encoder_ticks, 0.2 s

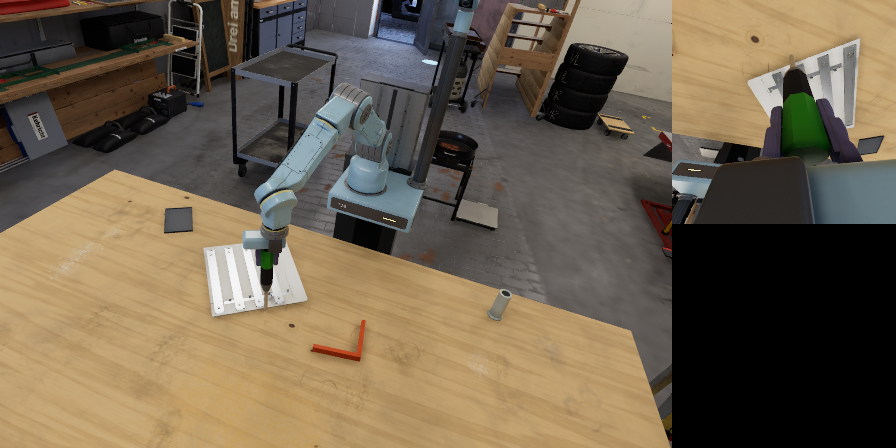R joints 2 50 -12 76 -6 64 -64, 675 -86 973, 1 1 -100, 51 -86 0, 33. Torso joints 574. Base. Camera 1406 257 1691, -79 -20 -58, -33 93 12
2066,2614,1915,2914,1977,2779,1320,33,574,0,0,2048

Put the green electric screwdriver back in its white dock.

2065,2605,1914,2912,1971,2791,1318,0,574,0,0,2048
